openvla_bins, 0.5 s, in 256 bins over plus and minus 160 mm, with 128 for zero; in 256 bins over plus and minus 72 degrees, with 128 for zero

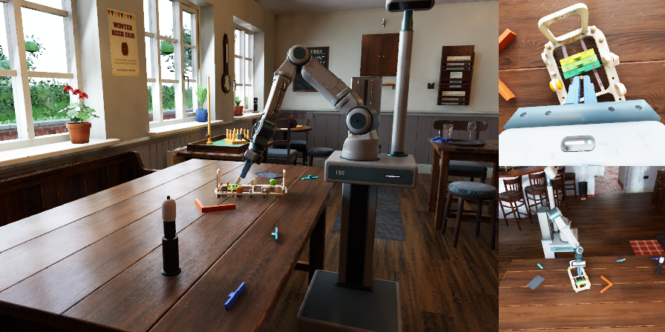R -26 38 1634, -42 86 30, 30 -18 94, 6. Base. Camera 444, 0 -98 -19

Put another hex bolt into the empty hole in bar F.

121 146 117 129 107 125 8 128 128 128
